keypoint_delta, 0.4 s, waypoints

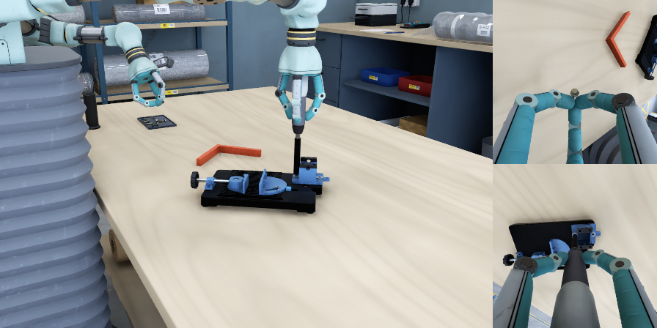R 112 264 1036, -1 100 0, 74 1 -68, 22, tips 0 -19 146, 17 10 146, -16 9 146. L -268 334 1439, 40 82 -40, 69 -56 -46, 1, tips 0 8 133, 8 -5 133, -6 -4 131. Base. Camera 438, 0 34 94, 100 1 0

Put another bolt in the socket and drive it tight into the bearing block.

R500503500510500490489500509t502524487i469480475m528485481 L500522416532448466547451462t500496498i497505497m502502498 B500500500
